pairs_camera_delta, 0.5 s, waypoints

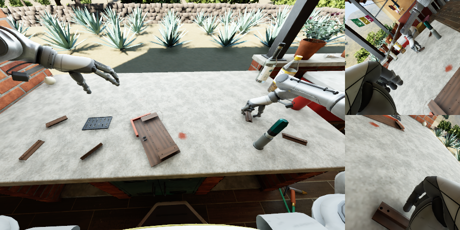R 493 5 742, -2 74 67, -94 -24 23, 26, tips 15 21 123, 17 80 123, 7 47 80, -11 44 72. L -286 -112 468, 18 48 86, -94 35 0, 104, tips 9 10 133, 25 -113 135, 6 -113 135, -11 -113 132. Base. Camera 546, 0 -69 -72

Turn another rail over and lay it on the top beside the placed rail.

R: position x=-1 y=+4 z=+4 rotation rx=+0.1 ry=+0.0 rz=-0.1 grip=-7 thumb thumb_x=+1 thumb_y=+5 thumb_z=+0 index index_x=+1 index_y=-5 index_z=+1 middle middle_x=+0 middle_y=+0 middle_z=+0 ring ring_x=+0 ring_y=+0 ring_z=+0 | L: position x=+0 y=+0 z=+0 thumb thumb_x=+0 thumb_y=+0 thumb_z=+0 index index_x=+0 index_y=+0 index_z=+0 middle middle_x=+0 middle_y=+0 middle_z=+0 | base forward=+0 left=+0 turn_left=+0.0
